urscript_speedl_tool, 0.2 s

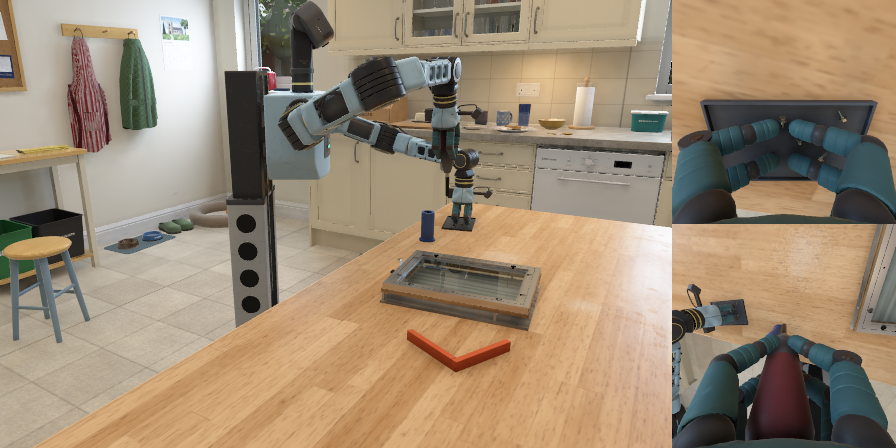R 293 208 1367, 12 97 22, -39 25 -88, 7, tips 19 -11 129, 19 12 129, -19 10 128, -19 -11 129. L 412 489 1639, 0 100 0, -34 0 -94, 8, tips 19 12 110, 19 -12 109, -19 -12 109, -19 12 109. Base. Camera 485, 0 28 96, 100 1 0

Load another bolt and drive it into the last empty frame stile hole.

speedl(in_tool([0.000, 0.000, 0.000, 0.00, 0.00, 0.00]), a=5) # right
rq_move(255) # right
set_thumb([0.000, 0.000, 0.000]) # right
set_index([0.000, 0.000, 0.000]) # right
set_middle([0.000, 0.000, 0.000]) # right
set_ring([0.000, 0.000, 0.000]) # right
speedl(in_tool([0.000, 0.000, 0.000, 0.00, 0.00, 0.00]), a=5) # left
rq_move(237) # left
set_thumb([0.000, -0.013, -0.006]) # left
set_index([0.000, 0.014, -0.006]) # left
set_middle([0.000, 0.013, 0.000]) # left
set_ring([0.000, -0.013, 0.000]) # left
set_base([0.000, 0.000, 0.00])
